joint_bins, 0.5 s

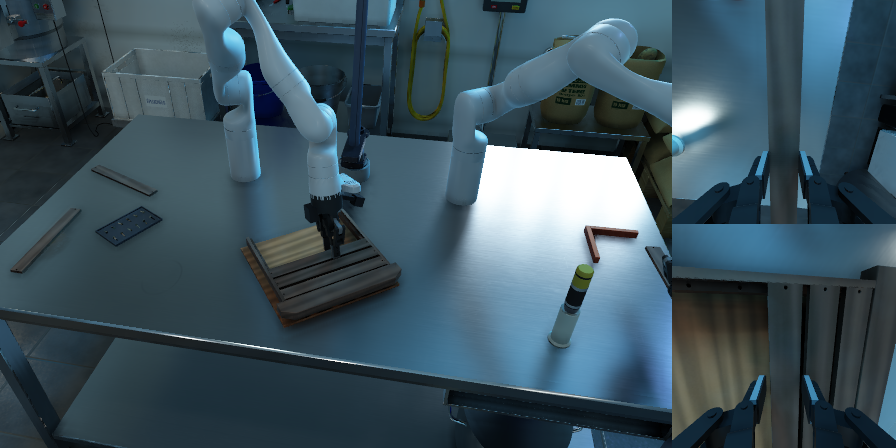R joints 22 43 -35 108 52 33 36, 414 13 57, 17 12 -98, 78 59 21, 39. L joints -34 52 25 62 -21 70 51, 501 767 131, 1 1 -100, -11 99 1, 30. Camera 1415 219 914, -78 -15 -61, -19 98 0

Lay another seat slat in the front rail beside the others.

120 119 117 128 116 138 139 115 148 86 127 151 144 139 130 63
